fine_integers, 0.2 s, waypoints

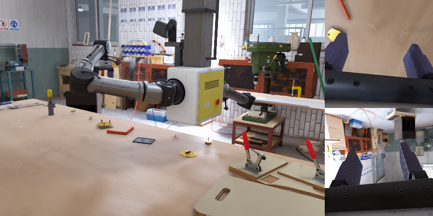R 290 -857 86, 74 -34 -59, 36 93 -8, 64. L 431 258 368, 0 0 -100, 0 100 0, 94. Base. Camera -737 1296 557, 58 -78 -22, -80 -60 1
28975,-85656,8583,3639,21817,-2930,6400,43079,25770,36849,-8,31392,41,9400,0,0,0

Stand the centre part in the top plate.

28988,-85638,8583,3638,21818,-2930,6400,43084,25789,36855,-10,31392,43,9400,0,208,237
